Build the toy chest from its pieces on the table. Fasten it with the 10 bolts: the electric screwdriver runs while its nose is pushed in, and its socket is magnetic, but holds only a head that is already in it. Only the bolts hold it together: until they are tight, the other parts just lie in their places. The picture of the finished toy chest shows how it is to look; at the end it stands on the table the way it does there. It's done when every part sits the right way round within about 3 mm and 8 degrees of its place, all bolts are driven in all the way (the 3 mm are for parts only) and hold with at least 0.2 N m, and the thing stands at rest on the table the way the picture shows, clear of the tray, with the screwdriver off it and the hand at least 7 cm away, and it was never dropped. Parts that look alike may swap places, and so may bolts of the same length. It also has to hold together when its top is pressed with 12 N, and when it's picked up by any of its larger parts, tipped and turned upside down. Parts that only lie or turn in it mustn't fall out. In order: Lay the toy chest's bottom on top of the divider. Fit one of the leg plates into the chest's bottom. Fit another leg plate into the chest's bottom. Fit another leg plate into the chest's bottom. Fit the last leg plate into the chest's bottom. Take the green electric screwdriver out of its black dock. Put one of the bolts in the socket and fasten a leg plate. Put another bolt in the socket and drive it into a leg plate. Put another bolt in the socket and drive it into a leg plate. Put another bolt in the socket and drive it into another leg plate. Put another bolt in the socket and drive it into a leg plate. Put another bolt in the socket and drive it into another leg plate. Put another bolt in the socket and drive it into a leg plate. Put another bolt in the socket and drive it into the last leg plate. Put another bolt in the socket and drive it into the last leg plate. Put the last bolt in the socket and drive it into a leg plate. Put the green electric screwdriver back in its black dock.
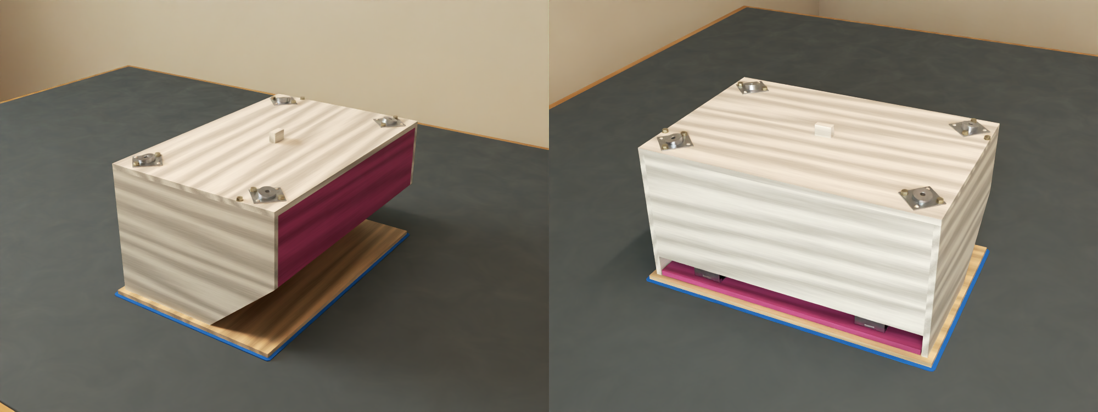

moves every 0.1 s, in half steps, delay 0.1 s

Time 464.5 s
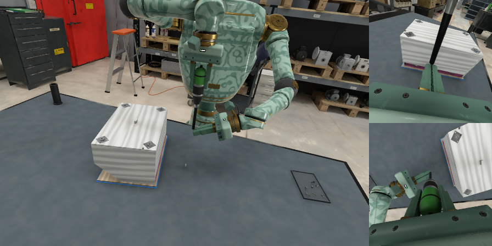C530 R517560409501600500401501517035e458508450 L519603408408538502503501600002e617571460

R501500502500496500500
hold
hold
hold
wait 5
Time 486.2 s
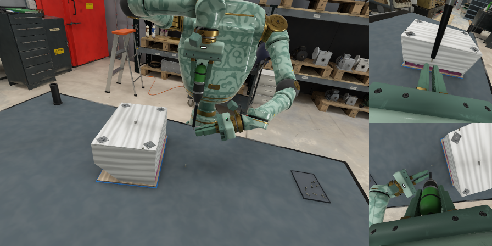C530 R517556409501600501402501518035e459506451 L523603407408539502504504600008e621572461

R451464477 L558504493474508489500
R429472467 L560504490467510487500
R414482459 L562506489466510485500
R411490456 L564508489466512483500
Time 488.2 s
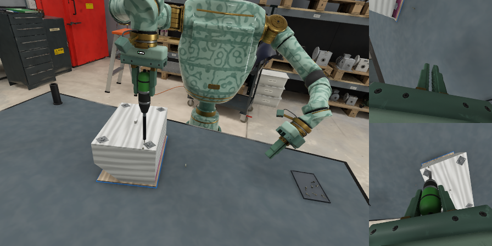C530 R478561389500600501402500518035e449513454 L592615394444580479576559525008e654561470

L562518489478524477500
L564518489480524477500
L562520489480524477500
L562522489480524477500
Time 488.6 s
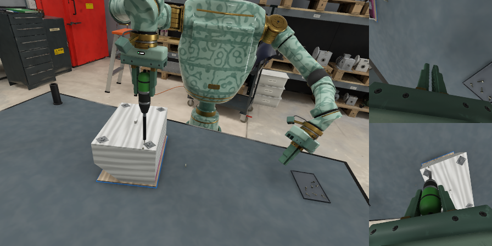C530 R478561389500600501402500518035e449513454 L603618392453585476587549505008e656560472

L561522488482524474500
L561524488484524474500
L559526488484524476500
L559530488484524476500
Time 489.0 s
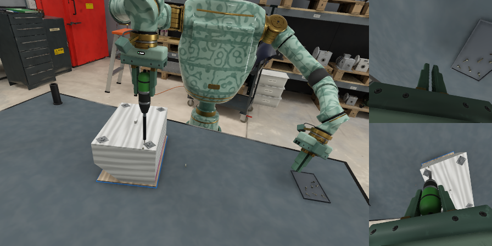C530 R478561389500600501402500518035e449513454 L616624390464589473593532483008e657560472

L557534489485526473500
L551540491485526473500
L544546493488526474500
L534548496490524476500
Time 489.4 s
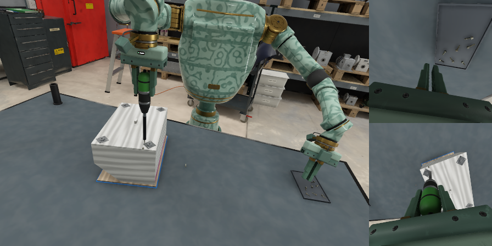C530 R478561389500600501402500518035e449513454 L627633387475592470592512462008e655562472

L520540498492520480500
L510528499493514485500
L502514501
L501504502
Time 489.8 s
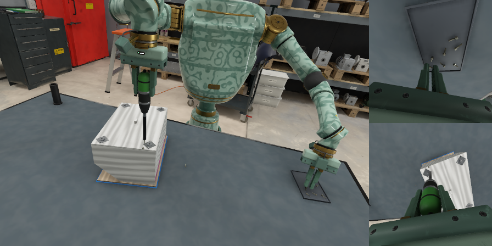C530 R478561389500600501402500518035e449513454 L630639387482593468588501452008e653564472

hold
hold
hold
hold
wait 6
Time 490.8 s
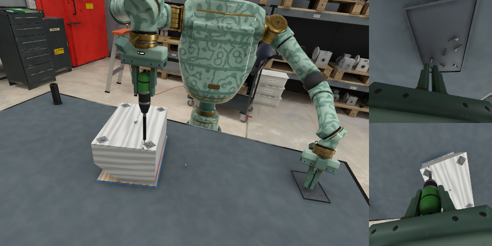C530 R478561389500600501402500518035e449513454 L630639387482593468588501452008e653564472

hold
hold
hold
hold
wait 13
